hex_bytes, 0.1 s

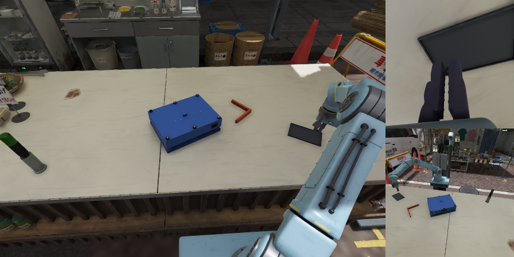R 560 600 578, 1 100 -1, -81 1 59, 6. Base. Camera 681, 0 72 70, 100 0 0

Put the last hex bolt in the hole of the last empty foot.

800800800800800800FF68008CD800
